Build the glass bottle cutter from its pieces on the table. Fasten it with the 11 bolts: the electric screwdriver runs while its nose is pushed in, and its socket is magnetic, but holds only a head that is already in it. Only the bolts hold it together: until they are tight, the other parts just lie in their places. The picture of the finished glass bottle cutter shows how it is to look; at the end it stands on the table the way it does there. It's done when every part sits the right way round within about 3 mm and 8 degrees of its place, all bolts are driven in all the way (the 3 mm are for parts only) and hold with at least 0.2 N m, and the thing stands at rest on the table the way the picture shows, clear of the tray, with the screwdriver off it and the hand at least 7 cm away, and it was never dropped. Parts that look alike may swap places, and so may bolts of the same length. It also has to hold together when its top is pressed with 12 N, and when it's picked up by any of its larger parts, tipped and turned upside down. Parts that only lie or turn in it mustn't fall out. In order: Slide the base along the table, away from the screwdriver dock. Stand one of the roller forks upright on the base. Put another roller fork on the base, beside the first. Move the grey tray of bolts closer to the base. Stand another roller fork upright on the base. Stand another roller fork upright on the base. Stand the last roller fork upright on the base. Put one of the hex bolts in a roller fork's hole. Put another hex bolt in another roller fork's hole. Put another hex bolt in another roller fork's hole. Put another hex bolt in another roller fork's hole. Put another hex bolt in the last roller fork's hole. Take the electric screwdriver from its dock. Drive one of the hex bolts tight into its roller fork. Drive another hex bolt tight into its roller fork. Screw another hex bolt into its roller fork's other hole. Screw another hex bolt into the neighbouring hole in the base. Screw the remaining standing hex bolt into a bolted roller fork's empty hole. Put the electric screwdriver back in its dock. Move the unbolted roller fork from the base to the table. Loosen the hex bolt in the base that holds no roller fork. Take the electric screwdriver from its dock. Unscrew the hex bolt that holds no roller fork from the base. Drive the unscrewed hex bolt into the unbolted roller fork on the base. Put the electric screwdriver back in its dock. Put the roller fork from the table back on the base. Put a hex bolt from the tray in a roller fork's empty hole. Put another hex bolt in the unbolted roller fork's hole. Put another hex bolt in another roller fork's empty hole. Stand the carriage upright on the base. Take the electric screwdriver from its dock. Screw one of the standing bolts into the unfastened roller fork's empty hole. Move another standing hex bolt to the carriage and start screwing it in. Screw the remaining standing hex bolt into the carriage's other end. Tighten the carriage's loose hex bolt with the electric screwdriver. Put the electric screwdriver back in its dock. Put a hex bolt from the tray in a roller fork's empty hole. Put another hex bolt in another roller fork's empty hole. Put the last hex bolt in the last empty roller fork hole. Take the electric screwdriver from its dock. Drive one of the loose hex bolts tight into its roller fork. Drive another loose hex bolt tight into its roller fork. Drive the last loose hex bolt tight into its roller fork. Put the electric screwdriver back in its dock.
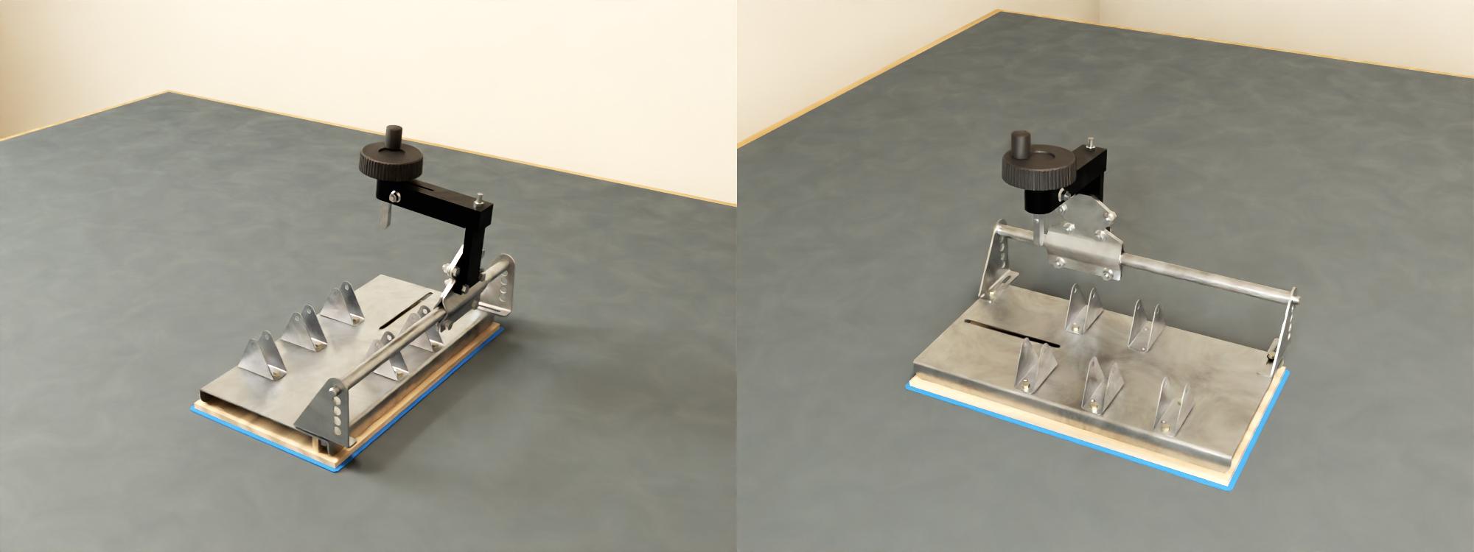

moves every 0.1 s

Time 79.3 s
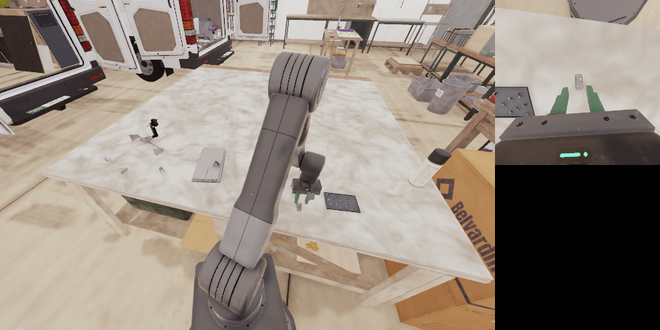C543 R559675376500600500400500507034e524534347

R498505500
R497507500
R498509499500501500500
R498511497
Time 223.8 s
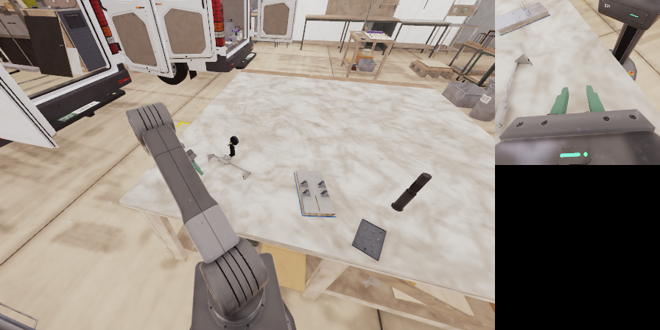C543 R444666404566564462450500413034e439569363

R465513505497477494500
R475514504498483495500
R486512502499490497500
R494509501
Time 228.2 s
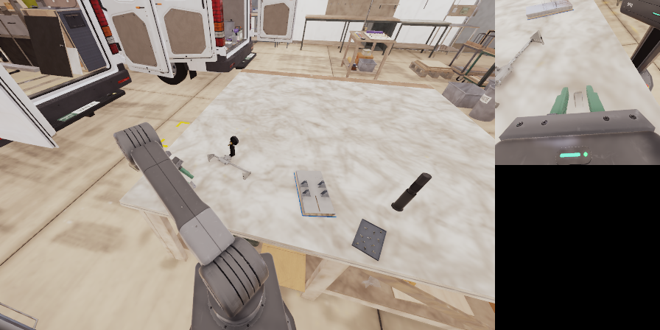C543 R434675406577558476470500405034e426583360

R500512500
R501512499
R501510499
R500507499
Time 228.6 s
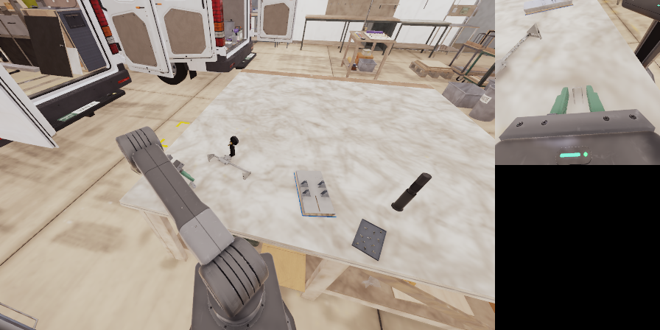C543 R434680407577558476470500405034e425587361

R500504500
R501502500
hold
hold
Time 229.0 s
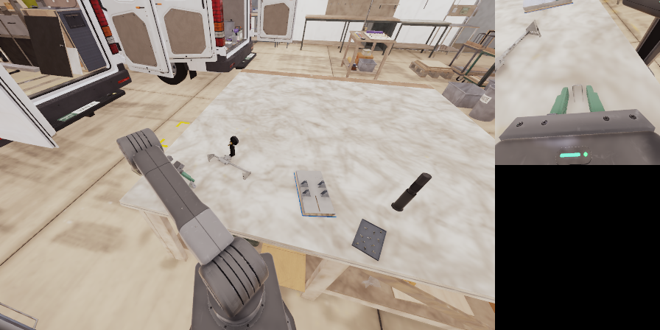C543 R433682407577559476470500405034e425588361

hold
R500499499
hold
R501499499500501500466
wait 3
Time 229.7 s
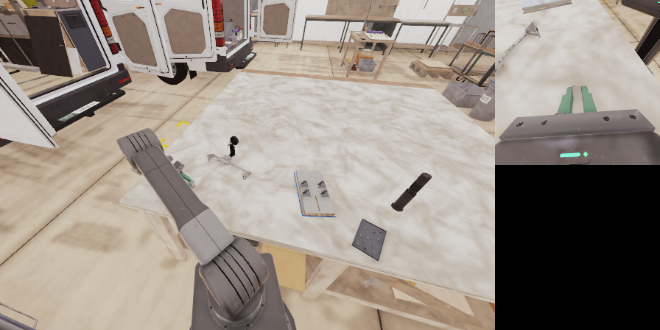C543 R433682407577558475469500405016e425588361

hold
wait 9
R501497500500500501500
R502495499501500503500
R503493499502500506500
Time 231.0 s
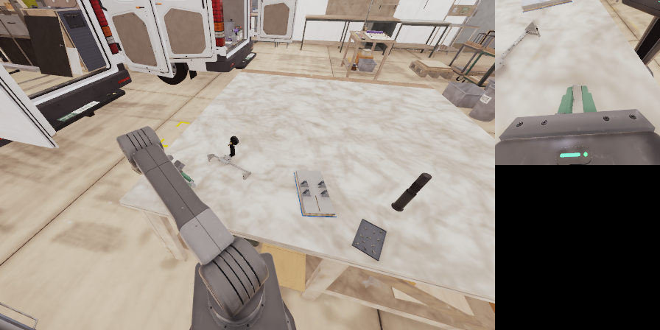C543 R434681407576561476469500405016e426587361

R504493499503500510500
R504494499505500513500
R504495499506500516500
R503495499506500518500
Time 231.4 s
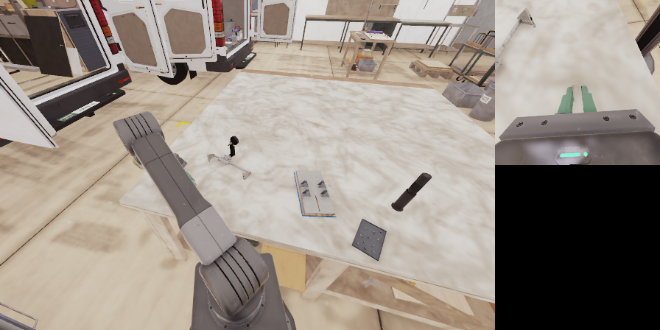C543 R435679407562576480469500405016e431574359

R503494499506500518500
R503495498506500518500
R503495498506500518500
R503495498506500518500
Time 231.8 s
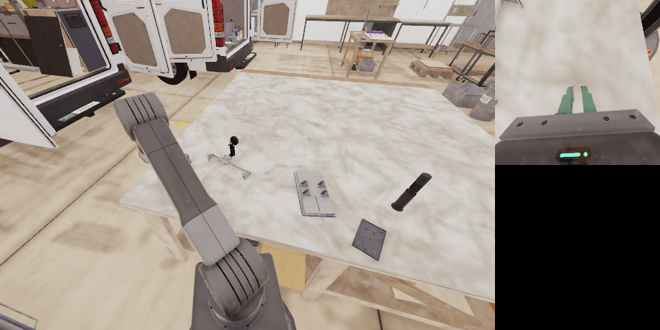C543 R436677406539591488470501405016e439559356

R503496498506500518500
R504498499505500518500
R504500499505500518500
R504500499506500518500
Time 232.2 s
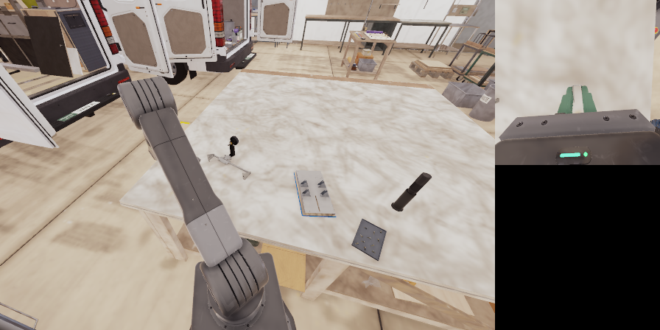C543 R437677406514599495470500405016e448549353

R504499498506500518500
R505498498506500518500
R505498498506500518500
R505498498506500518500
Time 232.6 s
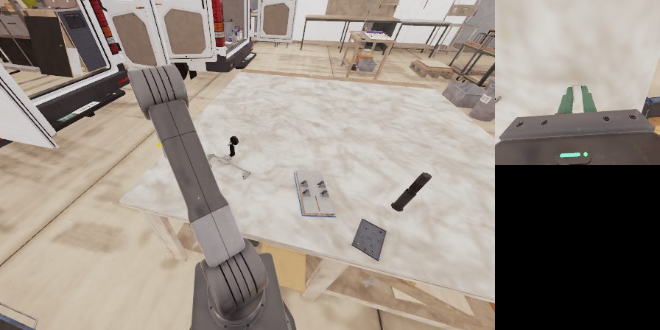C543 R439677405488599504470500405016e456542352

R504499498505500518500
R503500497505500518500
R502501498506500518500
R503502498506500518500
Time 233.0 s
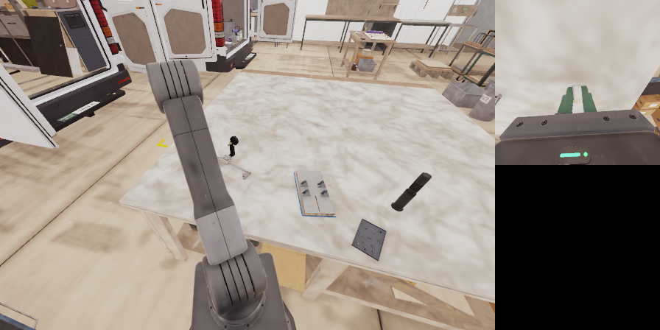C543 R439677405466593511469500405016e465540354

R503503498505499518500
R502504498505499519500
R502504498506500519500
R503503498506500519500
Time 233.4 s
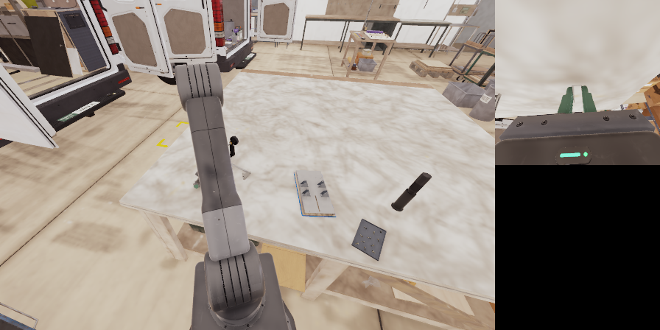C543 R441680404440578520469501405016e476543361

R503502499505499517500
R503502499504499514500
R503502498503500509500
R502502498502500505500
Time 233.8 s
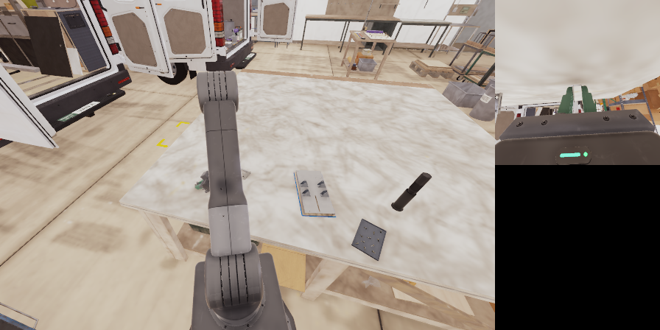C543 R442681404428565524469500405016e485549368

R500502499
R499502500500500501500
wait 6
R500500499500500500518
hold
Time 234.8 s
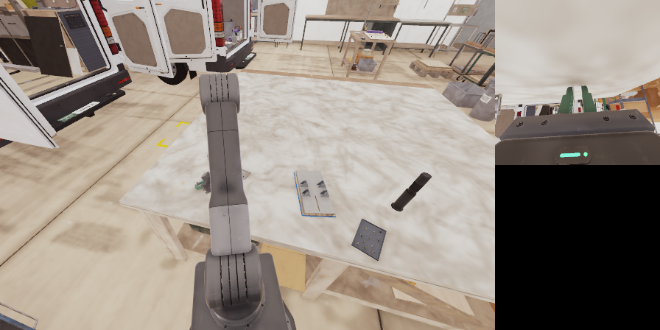C543 R442681404427564524470500405016e486551370

hold
hold
hold
hold
R501499499
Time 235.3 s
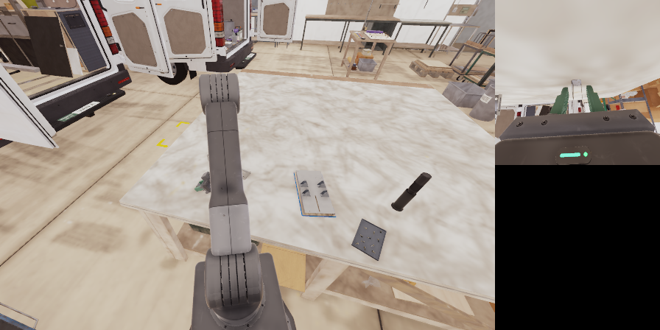C543 R442682404427564523470500405034e486551370

R503496498
R505493497
R507489497
R508488497
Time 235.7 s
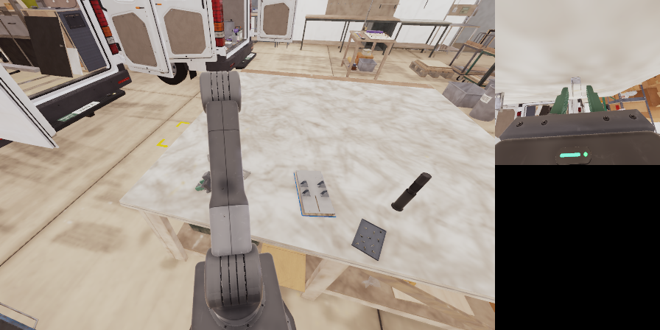C543 R443680403427564523470500405034e487549368

R507489497
R505492498
hold
hold
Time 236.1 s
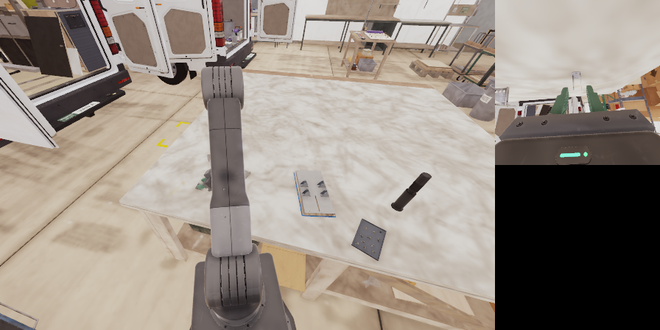C543 R446676403427564524470500405034e489546366

hold
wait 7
R500498499
R499495499500500499500
R499494499499500496500
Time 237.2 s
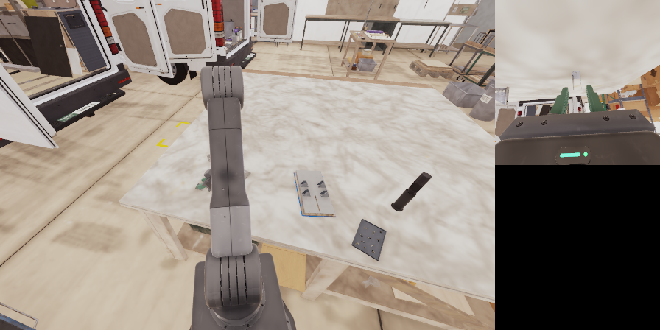C543 R446676402427564523470500405034e489545365

R499494500497499492500
R498495500496499488500
R498497500495500485500
R498499501495500482500
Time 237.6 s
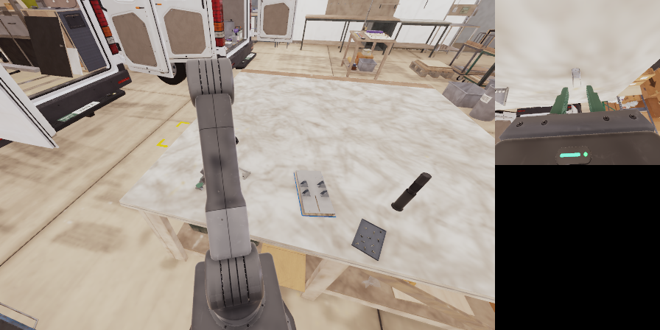C543 R445674403438577519470499404034e482540359

R497499502495500481500
R496499501494500481500
R497499501494500481500
R497499502495500481500
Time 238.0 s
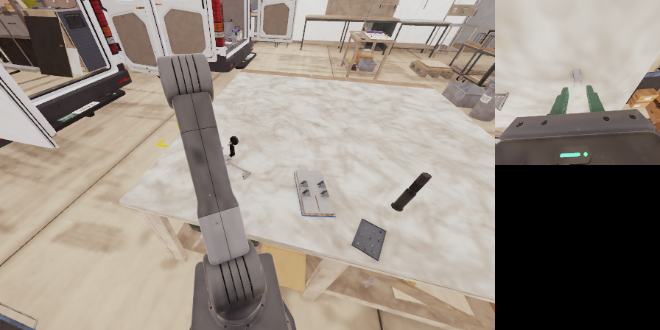C543 R444673404461592511471499404034e470537352

R498498501495500480500
R499499500494500481500
R500499501495501482500
R500501501496501485500
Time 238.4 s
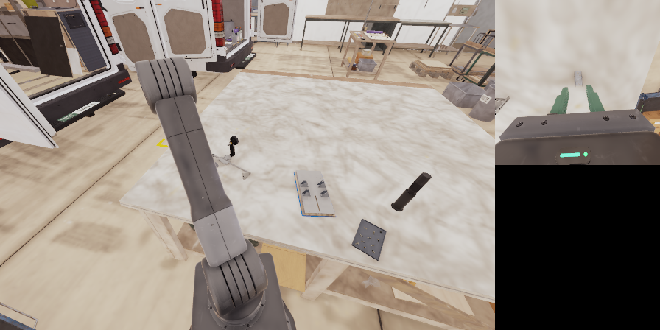C543 R443673405487599504470500405034e461538350

R499503500497500488500
R500505499498500492500
R501504499
R501503499499500499500
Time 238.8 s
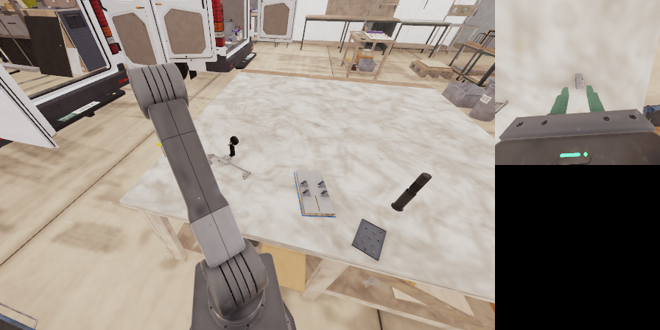C543 R443674405500600501470501405034e457541351

hold
hold
hold
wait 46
R501500499
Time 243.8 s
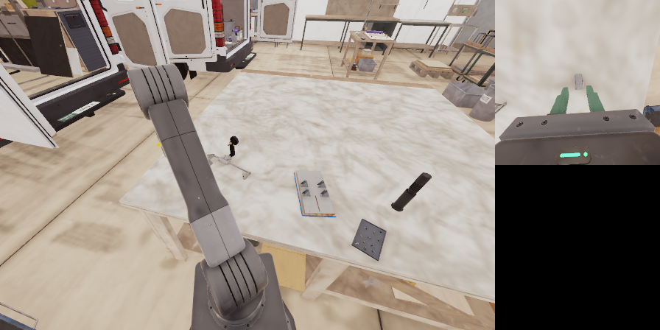C543 R443675405500600500470500405034e456542351

R501502499
R501504498
R500507498
R500509498
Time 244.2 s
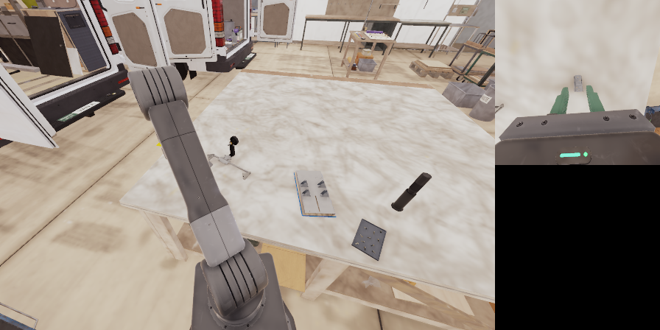C543 R443677404500600500470500405034e456543352

R500511498
R501511498
R501510499
R501507500
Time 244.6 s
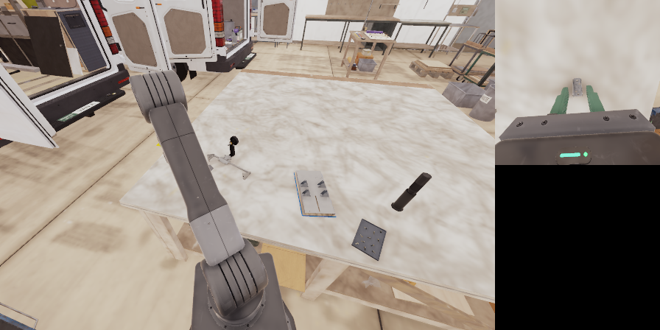C543 R443682404500600500470500405034e454546354

R501504499
R501502499
hold
hold
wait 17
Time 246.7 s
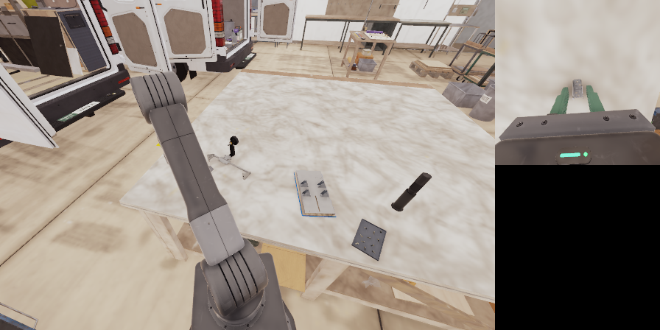C543 R443683404500600500470500405034e454547355

R500499499501500500466
hold
hold
hold
